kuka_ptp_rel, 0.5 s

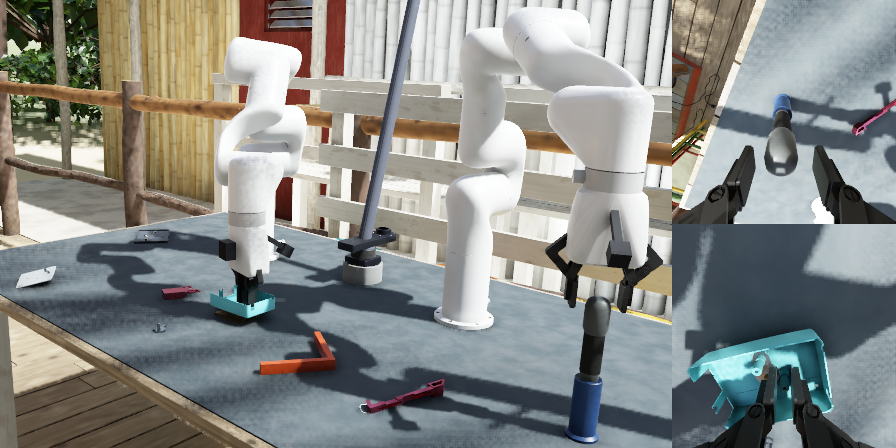R joints 70 19 -25 126 13 38 -131, 398 12 57, 0 0 -100, 23 97 0, 15. L joints 96 -2 -148 116 -1 62 -21, 354 703 222, 0 0 -100, 50 -87 0, 60. Camera 1287 1016 518, -74 -64 -22, -66 75 4

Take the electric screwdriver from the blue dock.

L: PTP_REL {A1 -0.97, A2 -1.98, A3 1.15, A4 3.17, A5 -1.39, A6 -4.78, A7 0.97}
